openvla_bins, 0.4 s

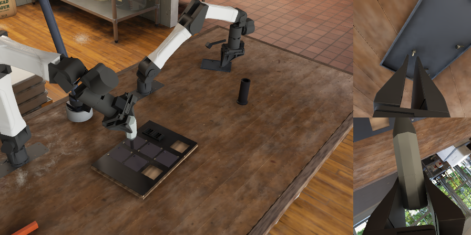R -136 24 1079, 72 46 52, 25 -87 43, 34. L 224 -262 1793, -3 80 60, -21 -59 78, 13. Camera 883, 4 -80 -60

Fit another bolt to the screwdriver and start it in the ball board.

128 128 128 128 128 128 81 128 130 130 129 128 127 43
